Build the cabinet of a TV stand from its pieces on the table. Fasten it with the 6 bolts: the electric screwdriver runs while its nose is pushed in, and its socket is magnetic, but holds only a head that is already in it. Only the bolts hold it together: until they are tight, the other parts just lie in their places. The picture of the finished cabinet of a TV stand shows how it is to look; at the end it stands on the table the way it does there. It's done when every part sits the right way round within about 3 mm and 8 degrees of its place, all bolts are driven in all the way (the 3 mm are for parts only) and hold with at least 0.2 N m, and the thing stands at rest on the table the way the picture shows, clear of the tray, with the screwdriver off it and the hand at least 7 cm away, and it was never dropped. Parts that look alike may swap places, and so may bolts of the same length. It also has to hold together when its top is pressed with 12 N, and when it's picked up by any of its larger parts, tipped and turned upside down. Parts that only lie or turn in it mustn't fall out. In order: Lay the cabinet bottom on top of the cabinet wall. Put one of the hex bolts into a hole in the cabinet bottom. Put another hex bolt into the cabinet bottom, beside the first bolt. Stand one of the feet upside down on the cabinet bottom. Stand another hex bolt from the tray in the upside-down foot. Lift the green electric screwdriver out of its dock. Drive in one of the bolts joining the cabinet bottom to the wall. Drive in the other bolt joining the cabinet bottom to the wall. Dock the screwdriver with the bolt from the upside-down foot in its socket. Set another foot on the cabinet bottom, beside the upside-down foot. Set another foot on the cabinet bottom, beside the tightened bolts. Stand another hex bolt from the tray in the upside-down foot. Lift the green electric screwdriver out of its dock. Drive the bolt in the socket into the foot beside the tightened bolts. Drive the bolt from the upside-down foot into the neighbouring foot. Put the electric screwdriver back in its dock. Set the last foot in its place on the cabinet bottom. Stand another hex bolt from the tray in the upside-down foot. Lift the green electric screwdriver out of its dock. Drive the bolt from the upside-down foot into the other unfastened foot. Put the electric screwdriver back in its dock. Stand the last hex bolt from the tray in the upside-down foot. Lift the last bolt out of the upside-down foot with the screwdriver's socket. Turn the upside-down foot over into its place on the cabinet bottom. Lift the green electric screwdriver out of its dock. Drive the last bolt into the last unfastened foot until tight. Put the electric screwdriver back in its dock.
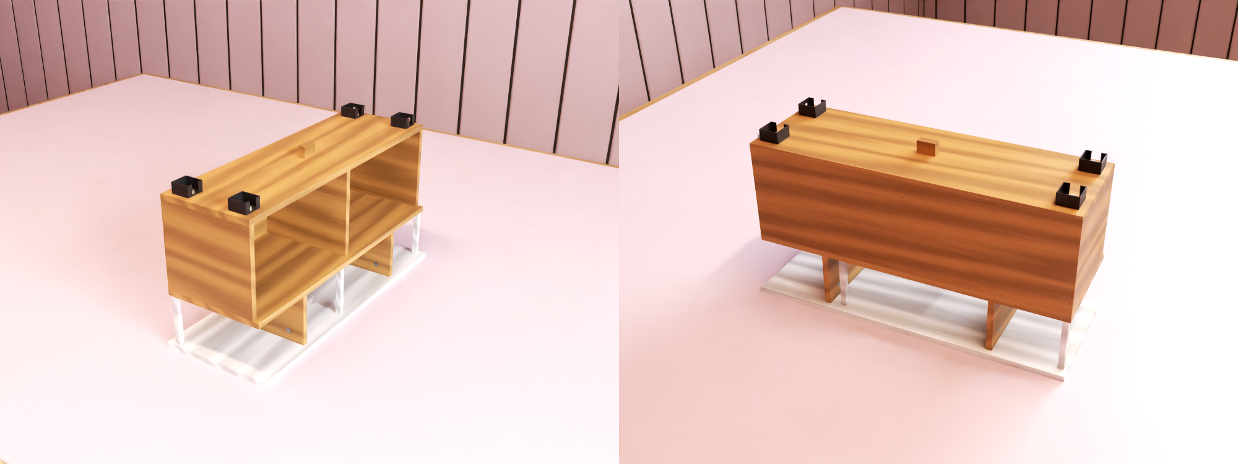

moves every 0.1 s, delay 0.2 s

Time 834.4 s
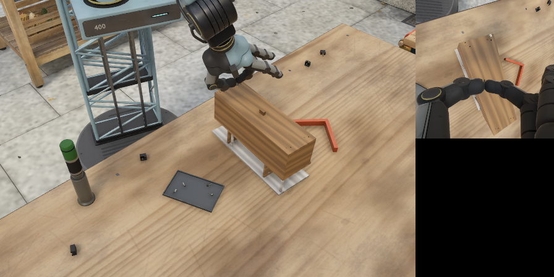C545 R520656463523591534590467529000t500488659i530611668m500509660r470607670e437520502

R490502519485486500500t500503498
R491503518486486500500
R491505517486487499500
R491507517485487499500
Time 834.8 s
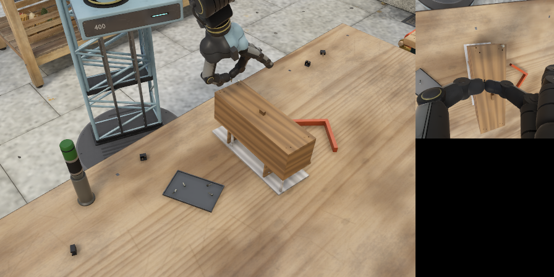C545 R516657469518597518582475552000t500488658i530611668m500509660r470607670e436513514

R491509517485487500500
R491513516486487500500
R490518516487488500500
R491521514490491500500
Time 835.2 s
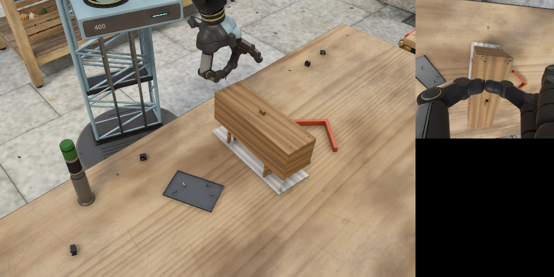C545 R512660476517598501570487570000t500488658i530611668m500509660r470607670e436508523

R494521511494494500500
R497520505
R498517501499499500500
R500510500
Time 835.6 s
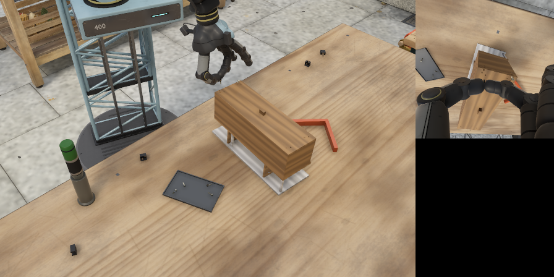C545 R509669481518598492561495579000t500488658i530611668m500509660r470607670e440509524

hold
hold
R499500500
hold
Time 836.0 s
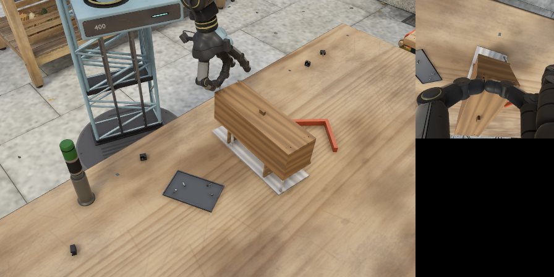C545 R509672481518598491561496579000t500488658i530611668m500509660r470607670e441510523

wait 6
Rm500496498
hold
hold
hold
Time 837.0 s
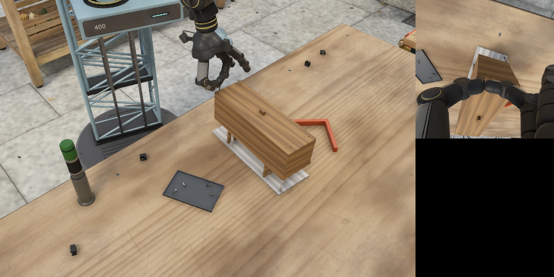C545 R509673481518598491561496579000t500488658i530611668m500509660r470607670e441510523

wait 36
R499500500
R499501500
R499502500
hold
R500502500
